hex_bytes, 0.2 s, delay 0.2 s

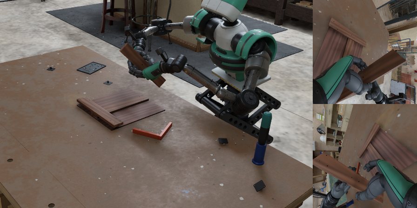R -30 761 1833, 48 0 -88, -62 70 -34, 75, tips 15 1 124, 24 91 126, 7 92 126, -10 41 66, -21 39 59. L -33 731 1775, -46 0 89, 63 -71 33, 43, tips 15 -17 124, 24 -75 126, 7 -75 125, -10 -43 56, -21 -42 51. Base. Camera 1714, 2 47 88, 100 -5 0

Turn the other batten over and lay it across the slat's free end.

80E7FF89C800800800368800800800800800800800800800800800800800800800800800800800800800B42800800800800800800800800800800800800800800800800800800
